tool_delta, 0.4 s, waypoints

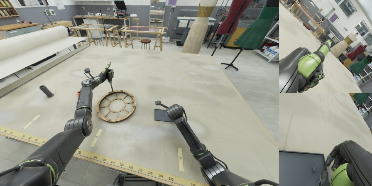R 233 579 357, 4 100 5, 61 -7 79, 3, tips 18 34 106, 18 60 108, 6 43 74, -10 40 66, -21 39 59. L -174 391 614, 97 5 22, 22 5 -97, 0, tips 65 -95 79, 23 -33 63, 5 -30 62, -11 -29 63, -28 -45 75. Base. Head 0 45. Camera 1365, 0 71 70, 100 0 0

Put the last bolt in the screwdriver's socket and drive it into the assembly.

R501500504499500505501t500500500i500501501m500500500r500500500l500500500 L497501500500500500500t499499500i500497497m500495495r499497495l500500499
